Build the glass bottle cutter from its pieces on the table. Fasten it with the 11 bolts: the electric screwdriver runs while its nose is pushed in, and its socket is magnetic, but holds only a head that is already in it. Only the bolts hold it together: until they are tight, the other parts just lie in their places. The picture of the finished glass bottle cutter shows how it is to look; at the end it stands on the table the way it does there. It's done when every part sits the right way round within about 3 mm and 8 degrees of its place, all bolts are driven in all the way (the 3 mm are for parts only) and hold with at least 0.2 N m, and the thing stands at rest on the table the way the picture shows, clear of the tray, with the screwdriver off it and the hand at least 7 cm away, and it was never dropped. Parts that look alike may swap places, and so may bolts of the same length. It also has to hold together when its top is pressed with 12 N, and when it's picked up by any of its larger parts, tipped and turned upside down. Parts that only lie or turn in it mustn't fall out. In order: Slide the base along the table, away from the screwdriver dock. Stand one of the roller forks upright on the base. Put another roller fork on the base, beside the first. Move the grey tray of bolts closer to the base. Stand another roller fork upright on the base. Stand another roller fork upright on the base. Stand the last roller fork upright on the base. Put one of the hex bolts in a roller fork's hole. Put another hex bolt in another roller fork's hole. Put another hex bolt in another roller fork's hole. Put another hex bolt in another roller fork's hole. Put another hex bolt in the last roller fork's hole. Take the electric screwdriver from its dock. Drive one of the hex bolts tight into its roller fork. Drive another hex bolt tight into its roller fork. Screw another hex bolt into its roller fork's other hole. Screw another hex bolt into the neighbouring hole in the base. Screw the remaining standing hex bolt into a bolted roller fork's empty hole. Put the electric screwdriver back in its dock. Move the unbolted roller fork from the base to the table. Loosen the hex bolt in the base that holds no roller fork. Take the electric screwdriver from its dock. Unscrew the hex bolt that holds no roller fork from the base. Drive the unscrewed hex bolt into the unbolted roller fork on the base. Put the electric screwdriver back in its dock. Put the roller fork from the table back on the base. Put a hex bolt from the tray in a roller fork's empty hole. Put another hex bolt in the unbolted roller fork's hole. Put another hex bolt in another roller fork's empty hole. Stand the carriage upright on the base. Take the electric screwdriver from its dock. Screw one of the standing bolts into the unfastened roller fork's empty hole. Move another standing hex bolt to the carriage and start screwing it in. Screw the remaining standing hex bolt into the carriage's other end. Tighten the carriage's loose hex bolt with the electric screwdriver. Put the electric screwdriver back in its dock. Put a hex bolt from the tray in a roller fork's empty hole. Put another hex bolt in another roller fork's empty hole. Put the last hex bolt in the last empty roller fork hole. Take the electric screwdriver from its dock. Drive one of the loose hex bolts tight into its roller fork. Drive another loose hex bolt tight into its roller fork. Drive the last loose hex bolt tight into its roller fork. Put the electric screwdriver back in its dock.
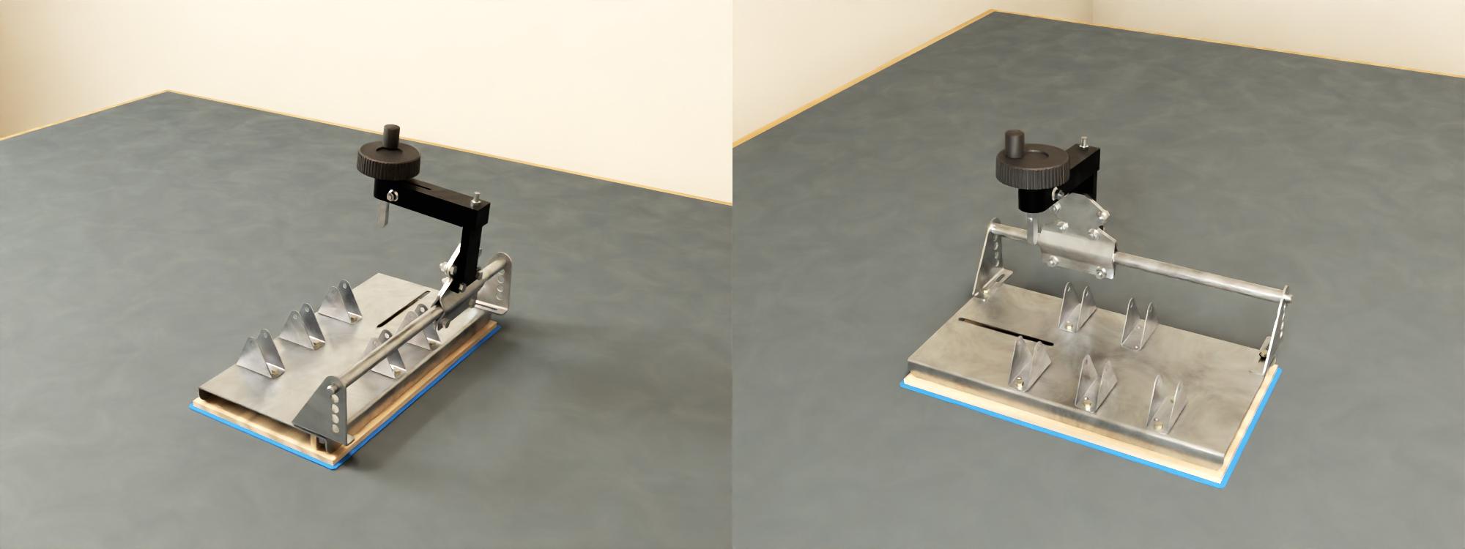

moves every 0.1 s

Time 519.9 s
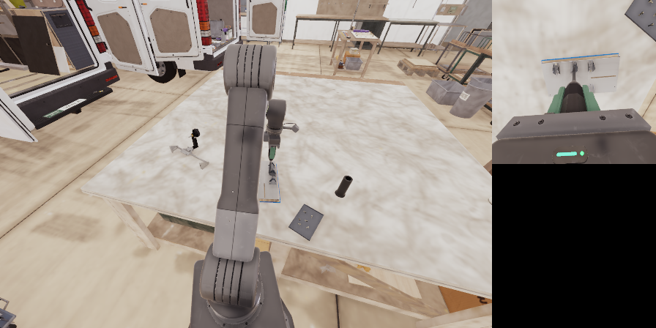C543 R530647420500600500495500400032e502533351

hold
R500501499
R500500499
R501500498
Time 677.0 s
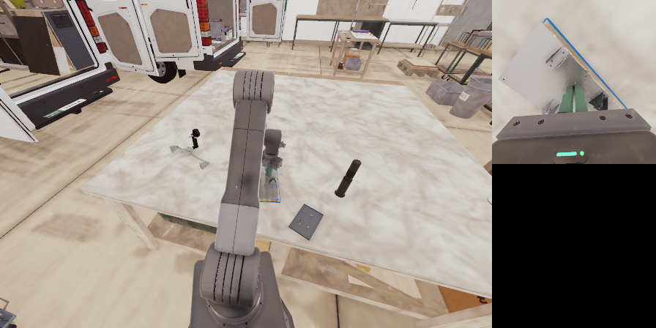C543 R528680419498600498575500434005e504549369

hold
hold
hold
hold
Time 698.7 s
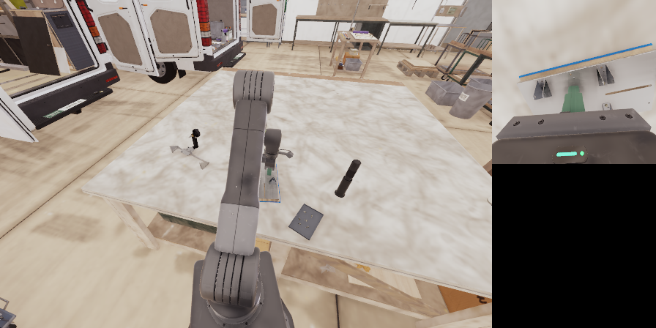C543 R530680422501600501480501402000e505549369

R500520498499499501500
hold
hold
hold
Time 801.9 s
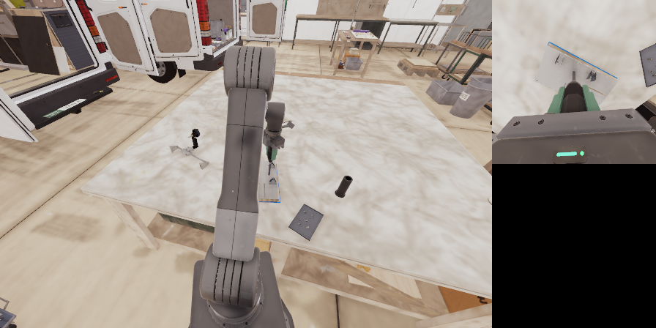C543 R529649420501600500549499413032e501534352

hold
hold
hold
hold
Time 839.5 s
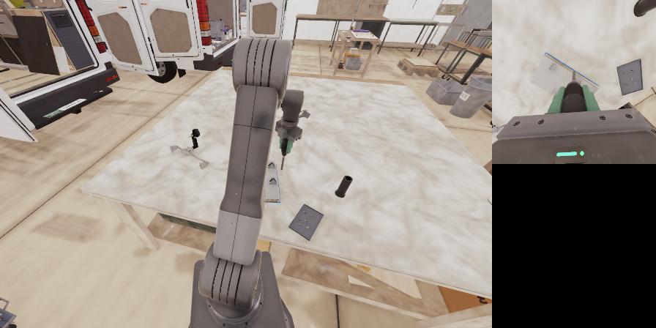C543 R543636416500600500557500418032e508529344

R543475484
R546478485
R548480486
R548482485
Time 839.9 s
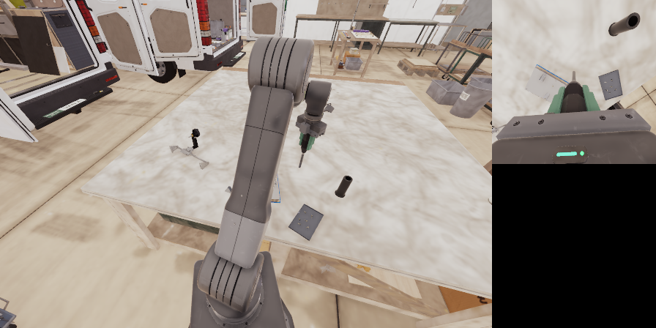C543 R563626410500600500557500418032e516529340

R548483483
R548485482500500500500
R549487482
R549492483
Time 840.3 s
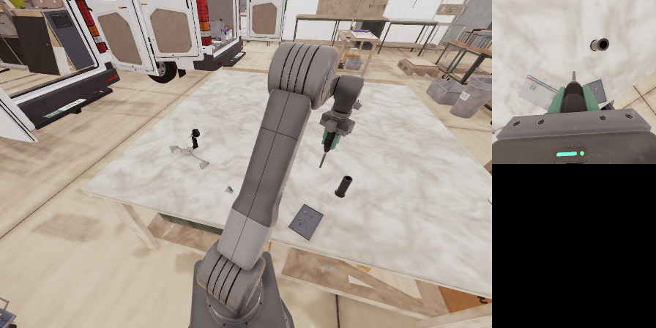C543 R586619402500600500557500418032e525531339

R549496483
R547497484500500500500
R542499485
R535502487
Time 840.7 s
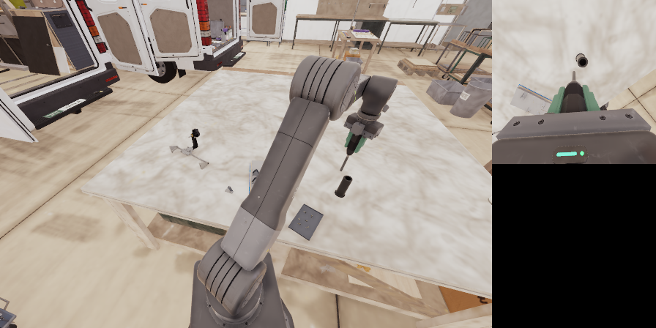C543 R606619396499600500557500418032e537537340

R525503490
R513503494
R504502497
R500500499
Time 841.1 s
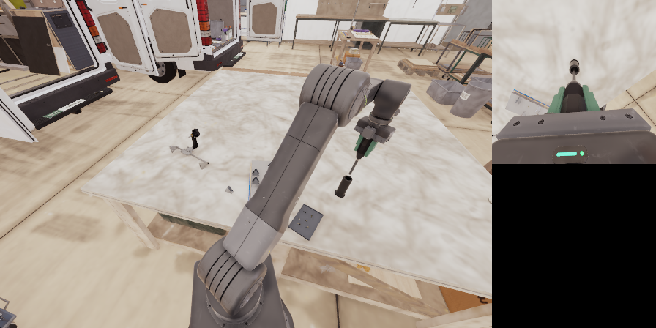C543 R613621393500600500557500418032e541540340

hold
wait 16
R499499499
R499500499
R499503499
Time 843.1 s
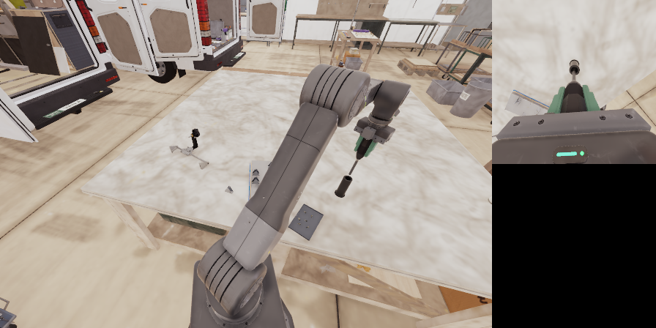C543 R614621393500600499557500418032e541540340

R499508499
R500514500
R500521499
R499525498
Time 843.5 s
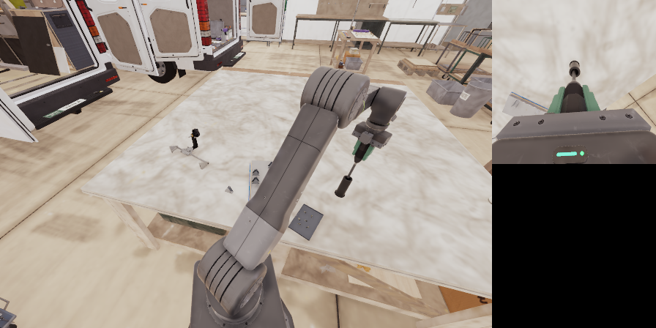C543 R614628393500600499557500418032e542542341

R499528498
R499528498500500500500
R499529499
R499529499
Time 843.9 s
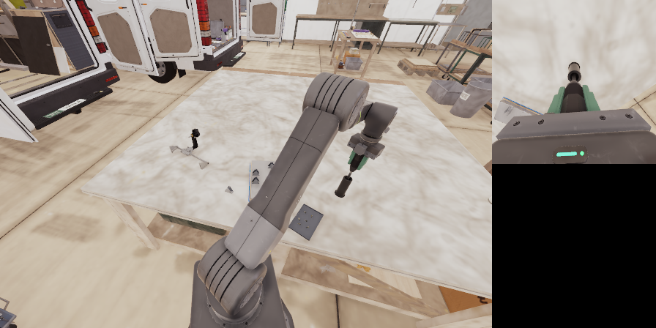C543 R614641393499600499557500418032e545545344

R499526499
R499522498
R499516499
R499509499
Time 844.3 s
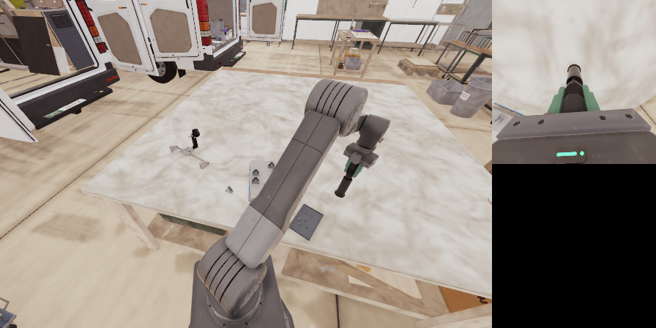C543 R614651393499600499557500418032e547549346

R499504499
R499502498
hold
hold
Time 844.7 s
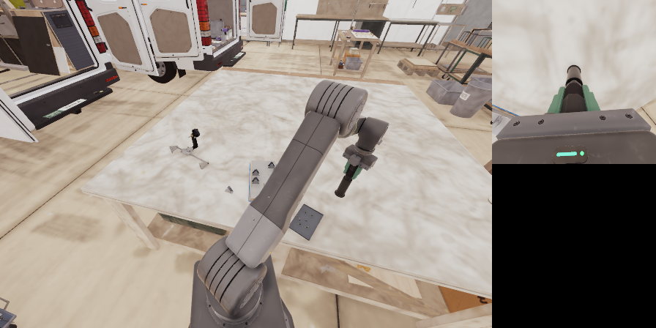C543 R614653393500600499557500418032e547550347

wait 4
R498499499500500500518
hold
hold
hold
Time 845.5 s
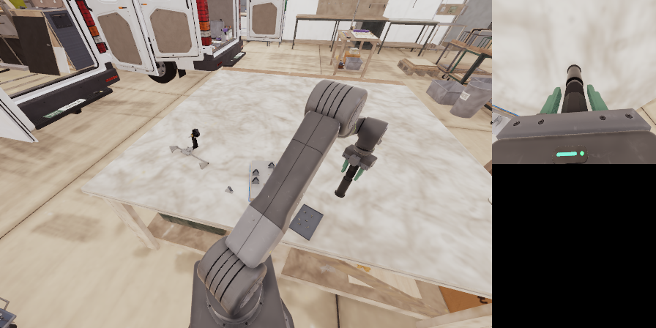C543 R614653393500600499557500418050e547549347

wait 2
R500495499
R500489499
R500478499
R499467499
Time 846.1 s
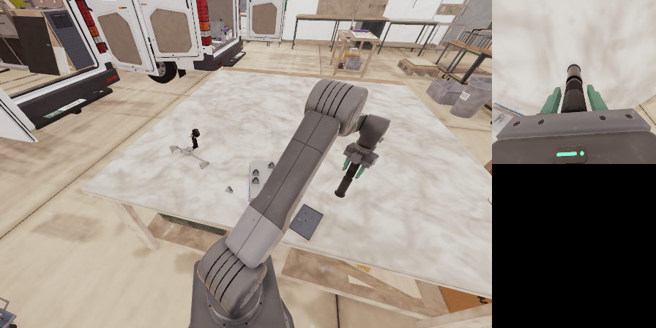C543 R614649393500600499557500418050e547548346

R499459500
R498457501
R499463501
R499473500
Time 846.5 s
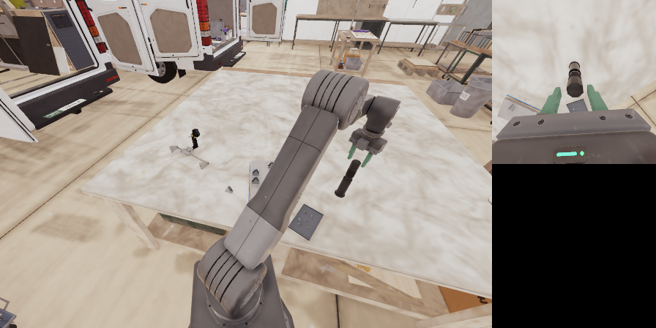C543 R614632393500600499557500418050e543543342

R500484499
R500492499
hold
hold
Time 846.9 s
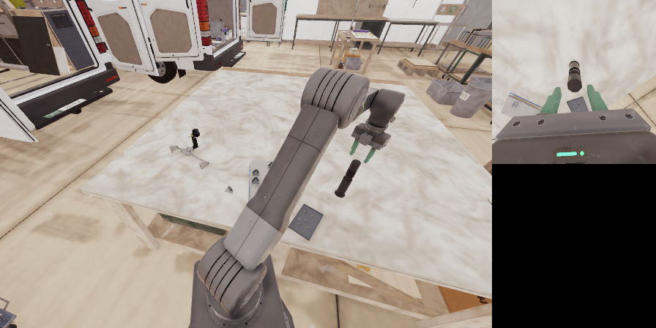C543 R614628394500600499557500418050e543542342

hold
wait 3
R498498498500502500500
R496497499500504500463
R491496501500510500500
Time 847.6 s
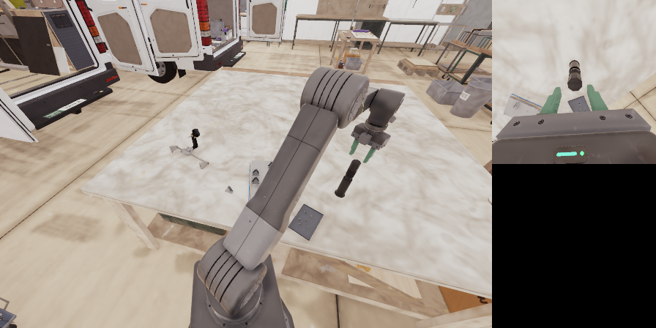C543 R613628394499600499554500416050e542541341

R485497503500517500500
R478500505500525500500
R474503506500530500500
R471505507500533500500
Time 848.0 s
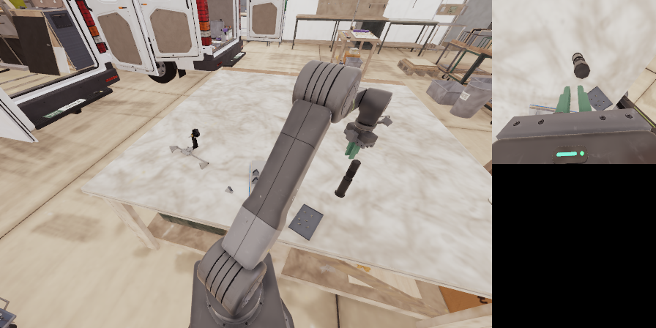C543 R604628396499600499518499402013e538538341

R471505508500535500500
R471505509500535500500
R472506508500535500500
R472506507500535500500
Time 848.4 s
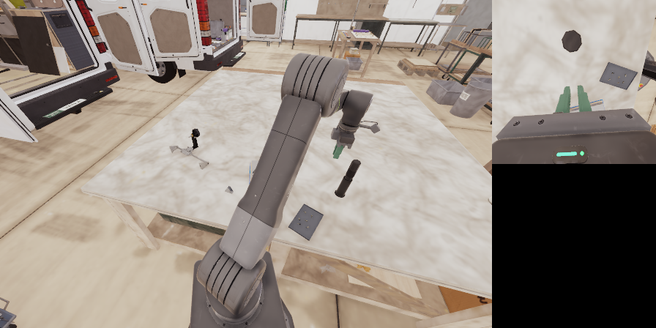C543 R594631400499600500473500404013e531536342

R471507507500535501500
R471509507500536501500
R472512508500536500500
R473513508500535500500
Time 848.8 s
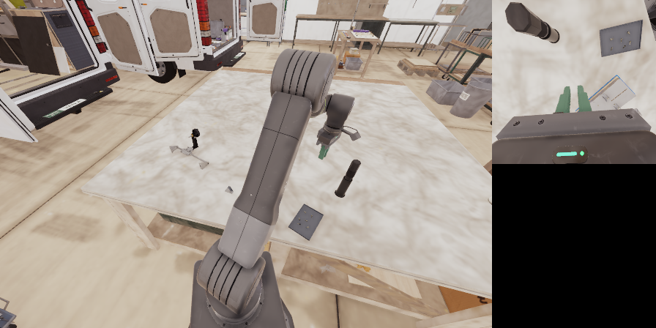C543 R580636404499600500424500435013e526534343

R473513507500535501500
R473512506500536501500
R473512505500536501500
R473511506500536501500
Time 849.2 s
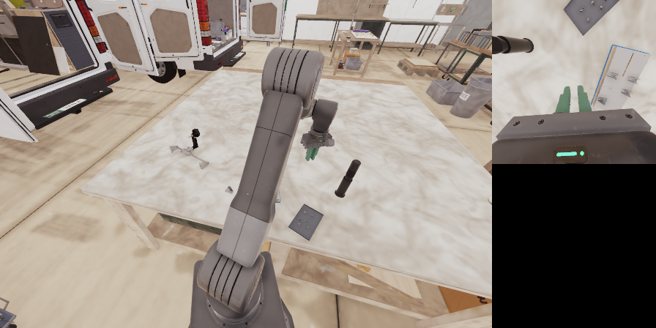C543 R569642407498600501402499482013e521533345

R473512507499536501500
R473513508499535501500
R473514507499535501500
R475514507500536501500
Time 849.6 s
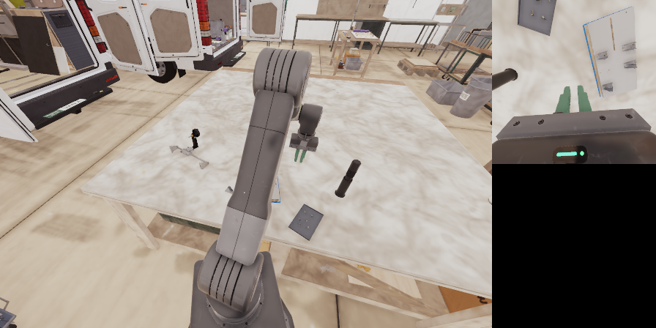C543 R558648411498600501406498534013e517534348

R475515507500536500500
R476515507499535500500
R476516506499535501500
R475518506500535501500
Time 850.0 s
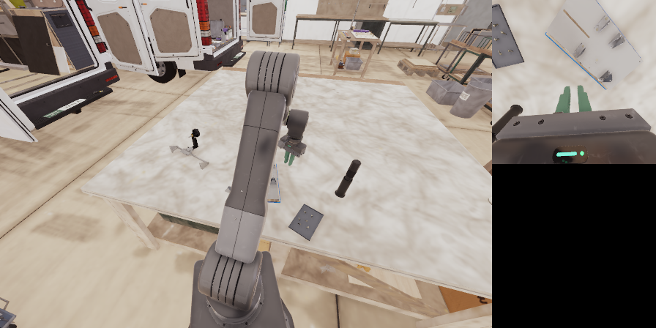C543 R549654414498600501431498572013e513536352

R475518507500536501500
R475518507499536501500
R476518506499535501500
R476517506499535501500
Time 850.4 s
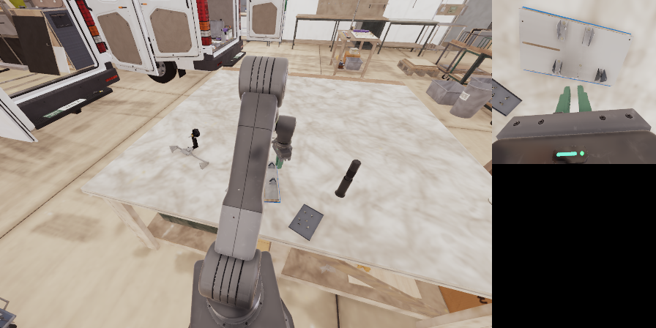C543 R538663417497600501483499598013e509539357

R476517505499535501500
R478517505500532500500
R480517505500529500500
R485518504500521501500
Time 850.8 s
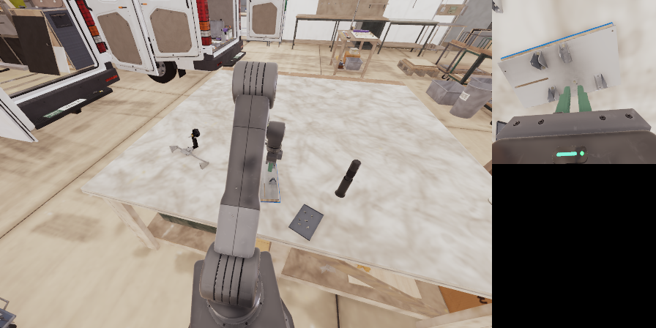C543 R530670420497600501524499597013e505543362

R490517503500513501500
R496513501500507500500
R498507500
R499503500500500500500
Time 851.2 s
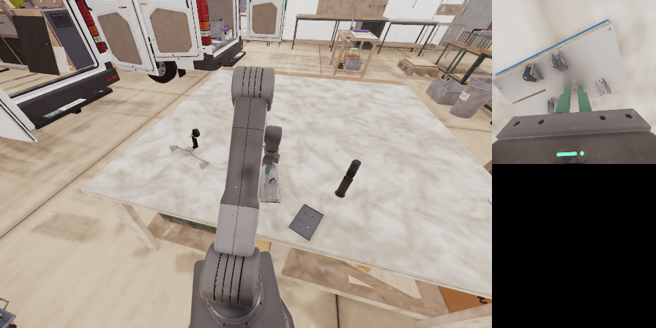C543 R527676421497600502536500593013e504546365

R500501499
hold
hold
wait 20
R499500499
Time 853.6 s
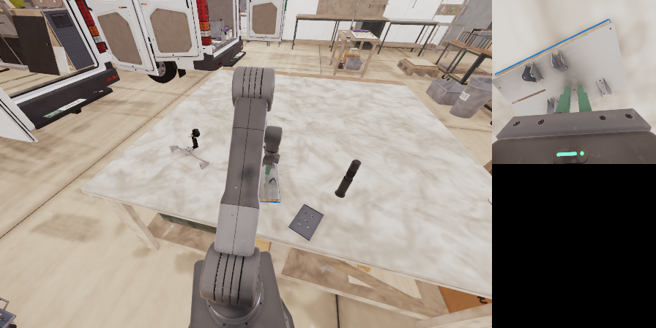C543 R528676421497600501536500593013e504547366

R499502499
R500504499
R501506499
R501506499
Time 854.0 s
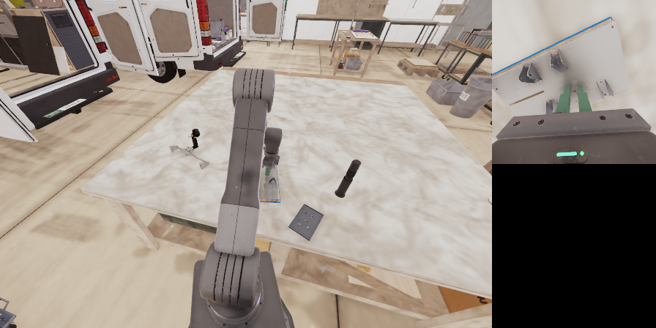C543 R528679421497600501536500593013e504548367

R500504499
R500502499
hold
R500500500
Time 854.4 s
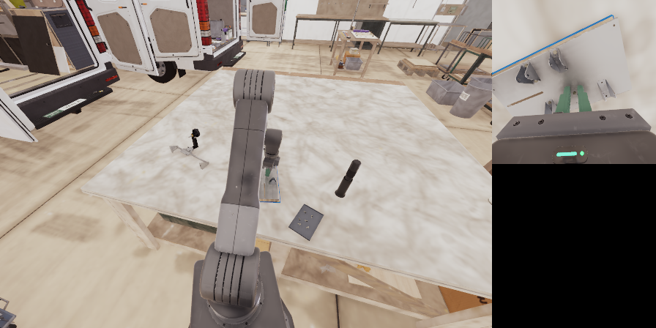C543 R528680421497600501536500593013e505549367

hold
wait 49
R499499499500500500487
hold
hold
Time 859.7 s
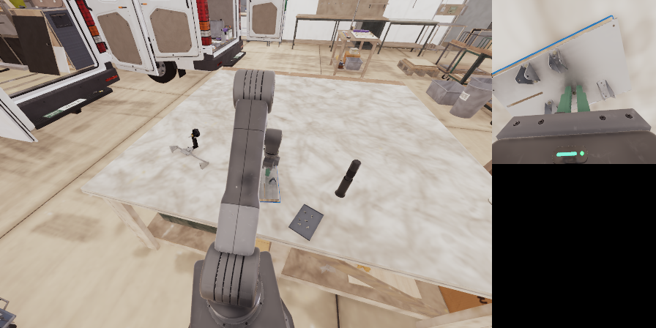C543 R528680421497600501536500593005e505549367

hold
hold
hold
hold
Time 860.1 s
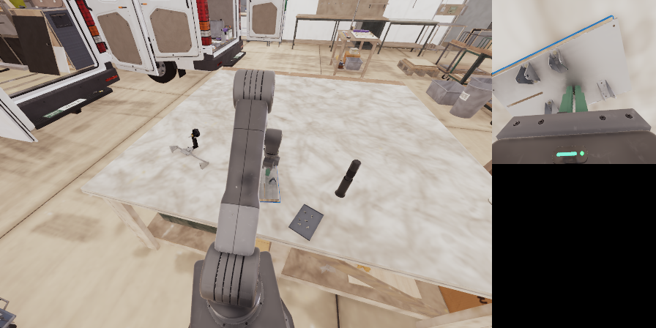C543 R528680421497600501536500593005e505549367

hold
hold
hold
hold
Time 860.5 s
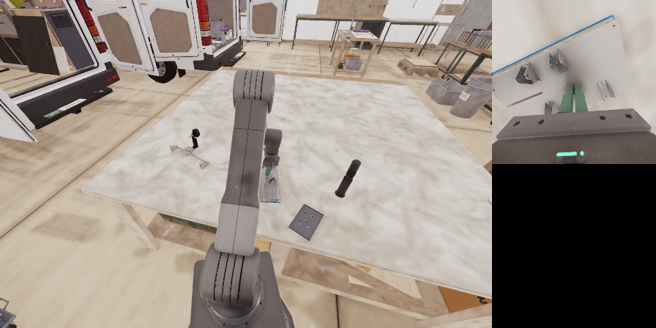C543 R528680421497600501536500593005e505549367

hold
hold
R500501499
R500504499
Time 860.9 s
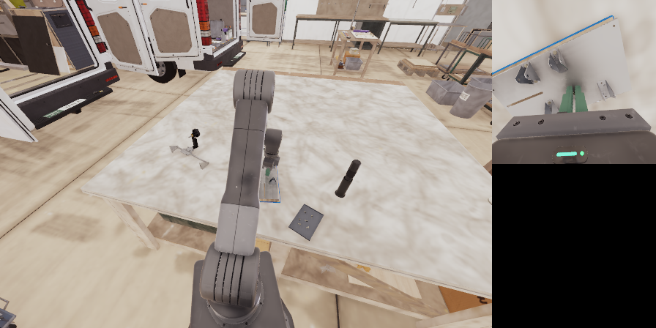C543 R528680421497600501535500593005e505549368

R500507499
R500510499
R499512499
R499515499
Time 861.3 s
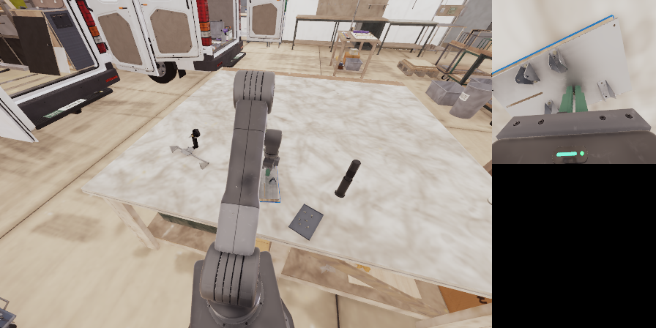C543 R528680422497600502536500593005e505550369

R499517499
hold
R499518499
hold
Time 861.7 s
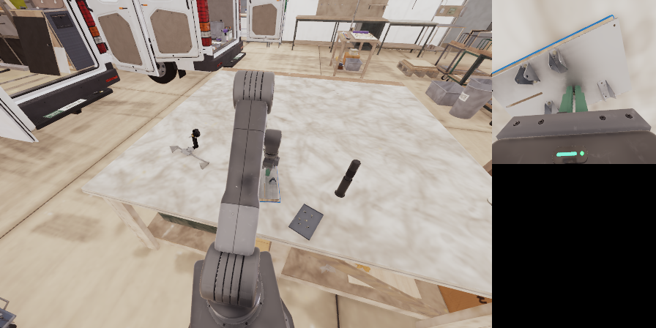C543 R528680422498600502536499593005e505550369

R499519499
hold
hold
hold
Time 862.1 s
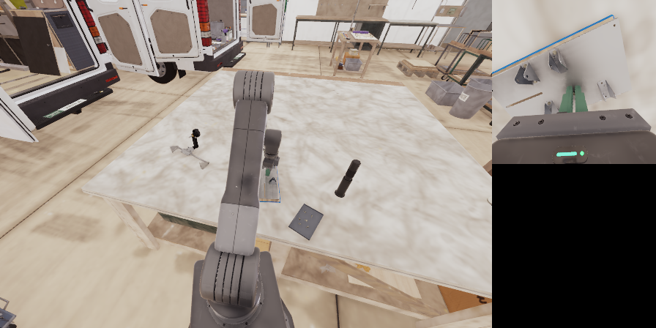C543 R528680422498600502536499593005e505550370

hold
hold
hold
hold
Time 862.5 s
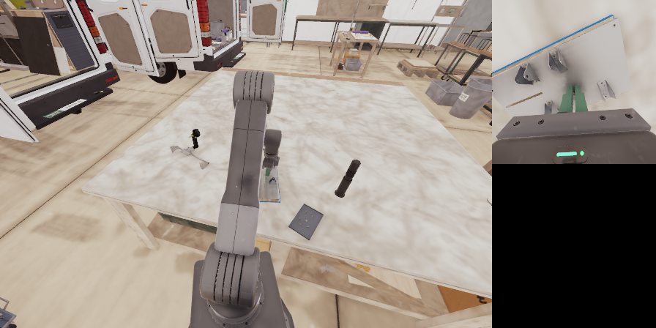C543 R528680422498600502536499593005e505550369

hold
hold
R499519499499491501500
R499518497499470501500
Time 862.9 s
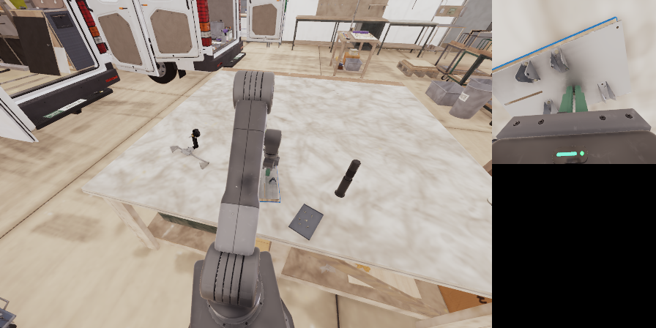C543 R528680422498600501526500596005e505550370

R499518496499451501500
R500518495499442501500
R500518495499440501500
R501518496499441501500
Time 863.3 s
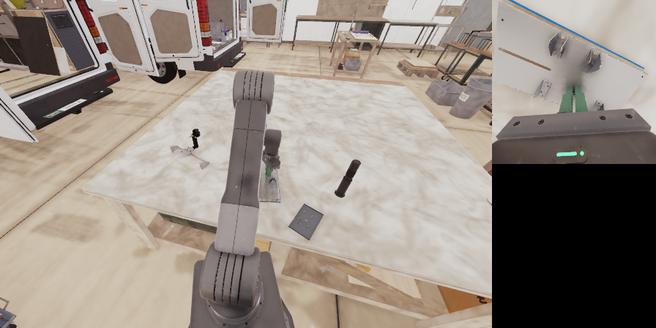C543 R528680420498600499447500585005e505550369

R502518496499441501500
R502519497499441501500
R502519498499450500500
R501519499498472500500
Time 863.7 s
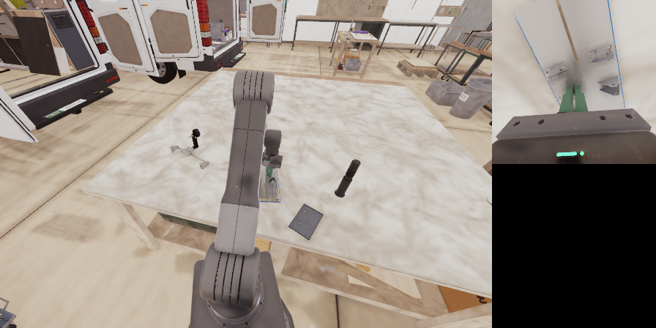C543 R529680420500600498403501525005e505550370

hold
hold
R499519499
hold
